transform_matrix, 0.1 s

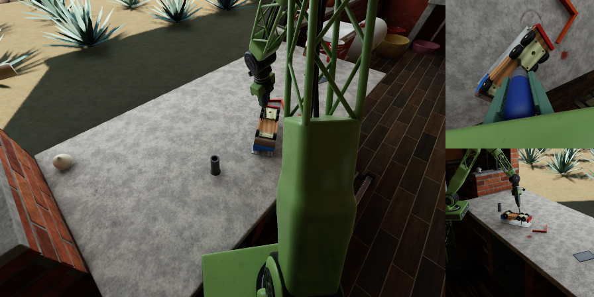R 763 -119 194, 15 -27 -95, 58 -76 30, 32. Base. Head -8 48. Camera 18 184 739, 66 -9 -74, -14 -99 0
matrix: 0.802 0.579 0.147 0.763 0.595 -0.756 -0.271 -0.119 -0.045 0.305 -0.951 0.194; gripper: 0.032
base: 0.000 0.000 0.000
head: -0.138 0.838

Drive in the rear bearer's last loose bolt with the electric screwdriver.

matrix: 0.803 0.571 0.170 0.760 0.594 -0.750 -0.290 -0.112 -0.038 0.334 -0.942 0.197; gripper: 0.000
head: -0.136 0.838
